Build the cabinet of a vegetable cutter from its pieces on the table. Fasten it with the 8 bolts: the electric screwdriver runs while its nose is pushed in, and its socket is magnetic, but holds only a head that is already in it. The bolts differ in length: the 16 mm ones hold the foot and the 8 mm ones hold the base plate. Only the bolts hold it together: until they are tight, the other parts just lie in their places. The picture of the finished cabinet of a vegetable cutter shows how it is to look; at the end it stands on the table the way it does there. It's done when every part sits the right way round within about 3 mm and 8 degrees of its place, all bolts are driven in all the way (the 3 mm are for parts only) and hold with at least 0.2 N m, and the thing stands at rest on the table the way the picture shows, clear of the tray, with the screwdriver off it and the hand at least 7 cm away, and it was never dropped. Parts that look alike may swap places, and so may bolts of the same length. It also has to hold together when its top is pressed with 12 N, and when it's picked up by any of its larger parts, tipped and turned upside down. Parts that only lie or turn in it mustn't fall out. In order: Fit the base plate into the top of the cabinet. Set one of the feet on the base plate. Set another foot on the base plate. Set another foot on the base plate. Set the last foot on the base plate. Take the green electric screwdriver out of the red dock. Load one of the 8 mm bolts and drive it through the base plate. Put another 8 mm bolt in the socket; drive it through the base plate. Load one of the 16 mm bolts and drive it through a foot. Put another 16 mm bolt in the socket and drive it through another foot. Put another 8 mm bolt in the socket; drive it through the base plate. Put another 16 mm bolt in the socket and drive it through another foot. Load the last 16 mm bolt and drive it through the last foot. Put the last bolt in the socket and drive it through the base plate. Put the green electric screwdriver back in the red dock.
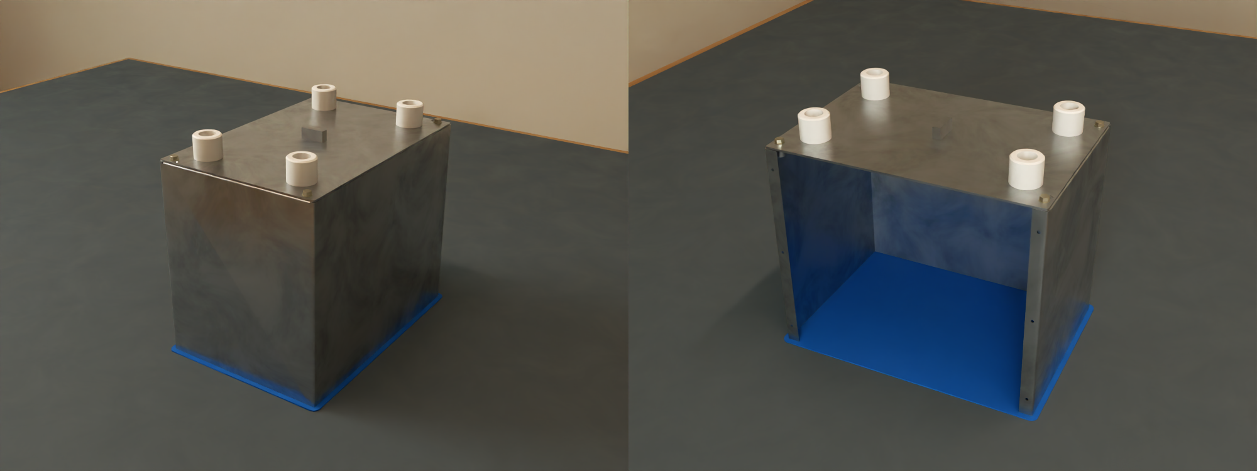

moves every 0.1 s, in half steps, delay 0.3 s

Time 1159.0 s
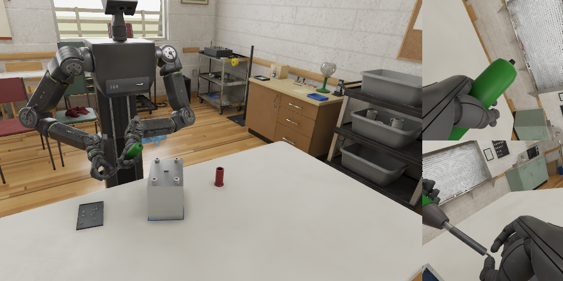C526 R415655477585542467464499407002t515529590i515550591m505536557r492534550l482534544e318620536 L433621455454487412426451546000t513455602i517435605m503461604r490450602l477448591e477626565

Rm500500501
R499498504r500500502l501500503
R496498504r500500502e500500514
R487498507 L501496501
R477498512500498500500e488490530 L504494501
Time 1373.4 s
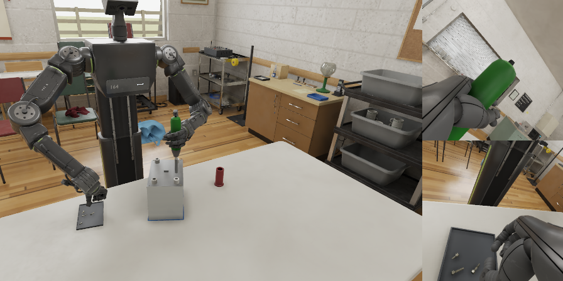C526 R394686472479597493513510599004t515527590i515552591m506536562r492534556l482533550e350596474 L469604467431489428428524565000t514455602i517435605m504461605r490450602l477449591e497622586

R500508503504450504500 Ll501501500
R500508503504450504500e558494495
R500510503504450504500e558494498
R499510504504450504500
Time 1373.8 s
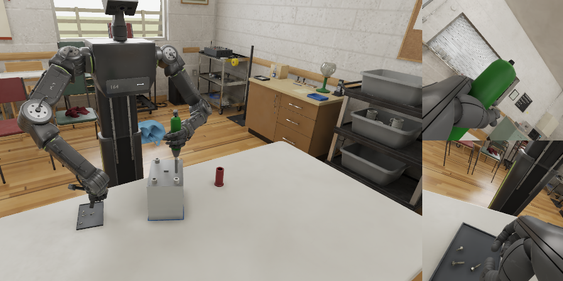C526 R394688472479597490487508599004t515527590i515552591m506536562r492534556l482533550e360593471 L469604467431489428428524565000t514455602i517435605m504461605r490450602l476448591e497622586

R500508503504450504500
R499508504504452504500
R499510504504454504500 Lm501512493
R500510503503462503500
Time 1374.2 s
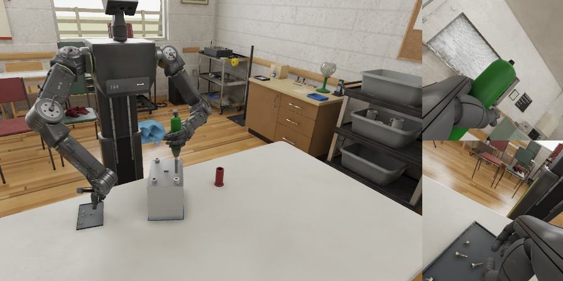C526 R394690472481597486456504590004t515527590i515552591m506536562r492534556l482533550e369592470 L469604467431489428428524565000t514455602i517435605m504461605r490450602l476448591e497622586

R500512503501472501500
R500510503501484501500
hold
hold
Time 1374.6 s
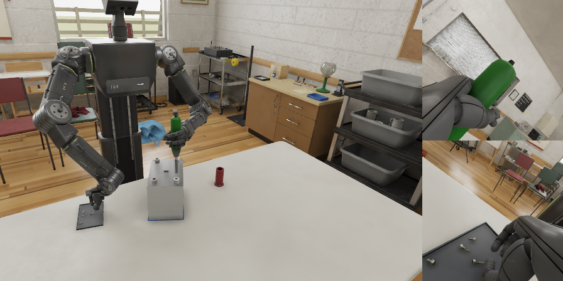C526 R394692472482597484434500575004t515527590i515552591m506536562r492534556l482533550e374593471 L469604467431489428428524565000t514455602i517435605m504462604r490450602l476448591e497622586

R499500501
hold
hold
hold
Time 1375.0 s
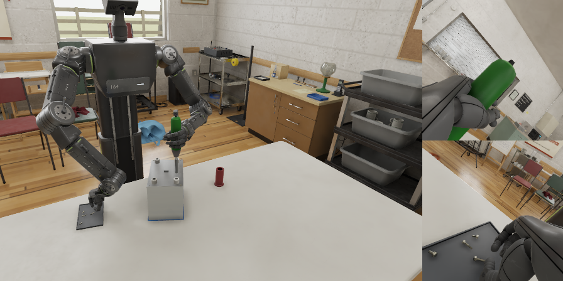C526 R394693472483597484429499570004t515527590i515552591m506536562r492534556l482533550e375594472 L469604467431489428428524565000t514455602i517435605m504462604r490450602l476448591e497622586

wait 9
Lm501511494
hold
Lm501511495
hold
hold
hold
hold
hold
Lm501512493
hold
hold
Lm501511494
Lm501511495
hold
hold
Lm501512493
hold
hold
R497502500 Lm501511495
R496506499499498499500
R493516496
R491524494 Lm501512493
R493526496e516518513
R496524499
R499516501 Lm501511495
